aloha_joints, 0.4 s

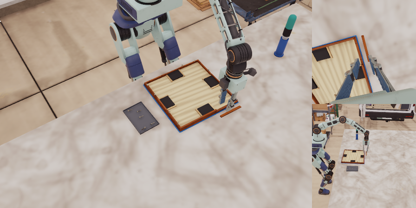R joints -6 64 -18 61 18 59 81, 673 -33 61, -1 0 -100, 100 -5 -1, 34. Torso joints 355. Base. Camera 1214 -738 1099, -53 34 -78, 56 83 -1
[-0.103, 1.115, -0.310, 1.058, 0.322, 1.021, 1.413, 0.25, 0.355, 0.000, 0.000, 0.000]

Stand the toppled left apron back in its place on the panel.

[-0.120, 1.207, -0.303, 0.944, 0.330, 1.032, 1.461, 0.25, 0.355, 0.000, 0.000, 0.000]
